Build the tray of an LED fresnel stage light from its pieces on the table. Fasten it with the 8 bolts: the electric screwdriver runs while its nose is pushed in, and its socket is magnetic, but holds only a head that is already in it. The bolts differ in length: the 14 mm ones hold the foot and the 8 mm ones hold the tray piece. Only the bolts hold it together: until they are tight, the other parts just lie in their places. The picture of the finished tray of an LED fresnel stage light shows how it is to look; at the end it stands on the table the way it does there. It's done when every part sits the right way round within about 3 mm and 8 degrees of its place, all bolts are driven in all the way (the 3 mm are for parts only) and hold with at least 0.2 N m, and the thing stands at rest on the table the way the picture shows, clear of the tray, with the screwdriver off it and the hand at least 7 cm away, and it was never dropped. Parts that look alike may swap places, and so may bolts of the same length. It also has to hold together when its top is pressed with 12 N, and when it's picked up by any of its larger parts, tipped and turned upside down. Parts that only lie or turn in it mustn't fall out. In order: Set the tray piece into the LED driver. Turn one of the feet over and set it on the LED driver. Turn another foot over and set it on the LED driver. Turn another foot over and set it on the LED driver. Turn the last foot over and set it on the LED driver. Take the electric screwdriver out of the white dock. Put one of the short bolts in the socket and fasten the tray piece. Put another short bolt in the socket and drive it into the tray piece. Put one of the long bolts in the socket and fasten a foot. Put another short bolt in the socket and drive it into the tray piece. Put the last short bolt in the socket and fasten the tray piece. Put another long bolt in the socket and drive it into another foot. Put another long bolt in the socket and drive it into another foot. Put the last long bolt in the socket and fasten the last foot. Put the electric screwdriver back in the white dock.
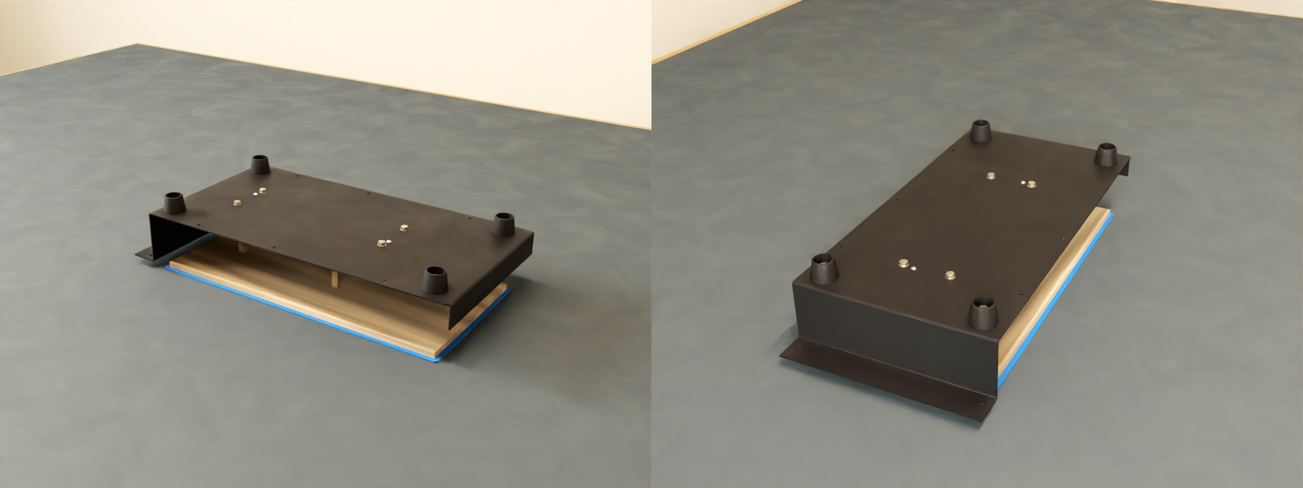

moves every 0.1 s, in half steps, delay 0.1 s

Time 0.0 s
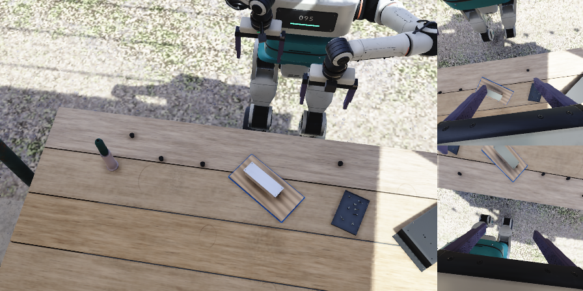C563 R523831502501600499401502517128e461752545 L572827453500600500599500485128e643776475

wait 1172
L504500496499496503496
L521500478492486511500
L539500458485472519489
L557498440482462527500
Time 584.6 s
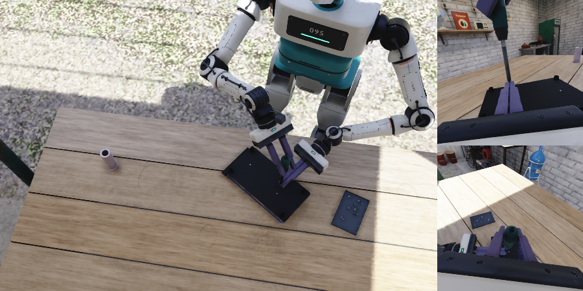C563 R545850403542569441417502444031e483840500 L541892408425514435434499576001e663863460

R505500506500464500500
R505500506501464502500
R505500506501464502500
R505500506500464500500
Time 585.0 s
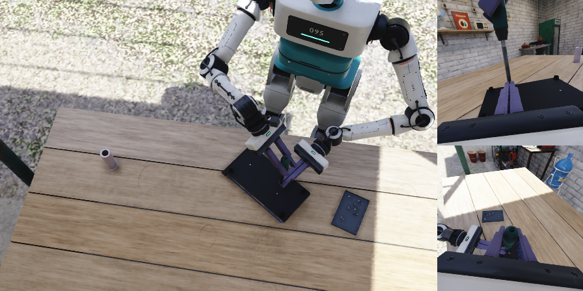C563 R546850405558569457439502421031e484837497 L541892409425514435434499576001e663863460

R504502507500464500500
R504500507500464500500
R503500505498468501500
R502500504499482503500
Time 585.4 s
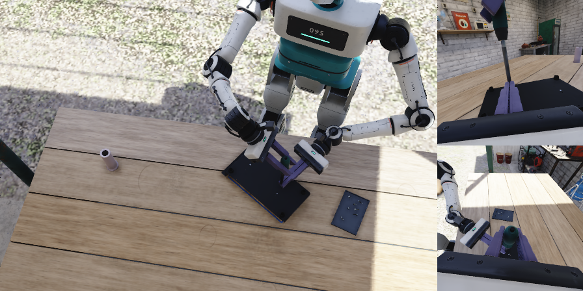C563 R547850406568568474463502407031e489832492 L541892408425514435434499575001e663863460

hold
R500500500500500500500
R497500499500500500500
R500500500
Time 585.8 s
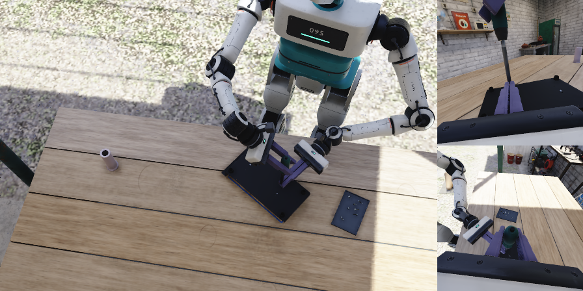C563 R547850407569569478467502406031e489831492 L541892408425514435434499576001e663863460

R500500500e514512497
hold
hold
hold
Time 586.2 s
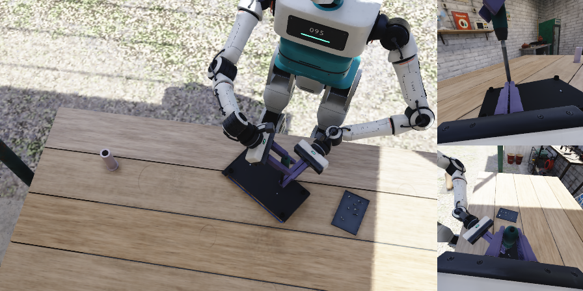C563 R548850407569569478468502405031e491832491 L541892408425514435434499575001e663863460

hold
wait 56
L500498500500500500514
L500498500500500500510
hold
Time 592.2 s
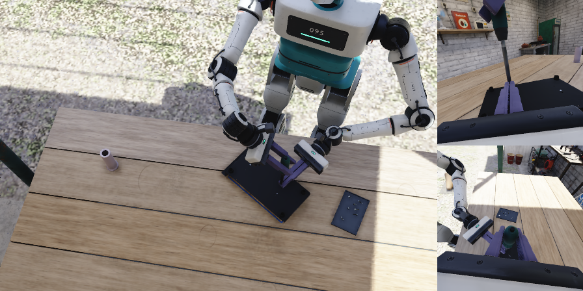C563 R547850407569569478467502405031e491832491 L541892408425514435434499576001e663863460

hold
R503498501 L509500509
R504500503500502500500 L530492523
R506504504500506500500 L547482532509498504500
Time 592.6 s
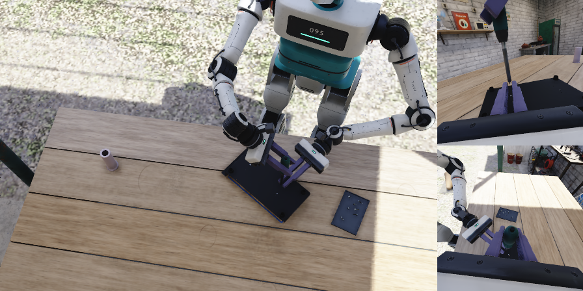C563 R548851407569569477467502406031e491833492 L544891411425514435434499575011e666862461

R506508504499506498500 L554474527533494517500
R504514503500506500500 L549470513556488528500
R503524501500504500500 L541468502573482533500
R504530500500504500500 L536466495579478536500
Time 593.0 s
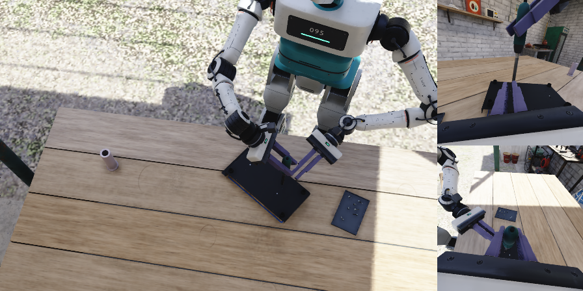C563 R549854407568569474463502407031e490837494 L555884415427525436432460562011e677855462

R503530501 L534464492579474536500
R501526502500502500500 L533462490578470535503
R501522502 L536462491577466533500
R500516500 L536464491575462534500
